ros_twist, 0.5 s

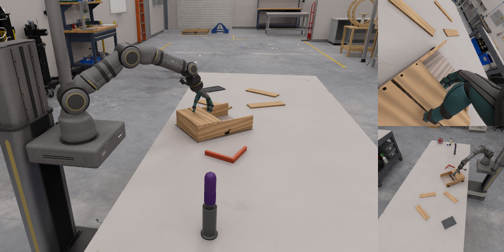R 489 394 97, -13 -20 -97, 82 53 -22, 65, tips 13 1 105, 18 78 106, 3 78 105. Base. Camera 675 -967 607, -16 90 -40, 98 18 -1

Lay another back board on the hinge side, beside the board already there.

twist: {linear: {x: -0.009, y: -0.006, z: 0.000}, angular: {x: 0.00, y: 0.00, z: 0.00}}
gripper: {position: 0.065}
thumb: {thumb_x: 0.000, thumb_y: 0.000, thumb_z: 0.000}
index: {index_x: 0.000, index_y: 0.000, index_z: 0.000}
middle: {middle_x: 0.000, middle_y: 0.000, middle_z: 0.000}
cmd_vel: {linear: {x: 0.000, y: 0.000}, angular: {z: 0.000}}
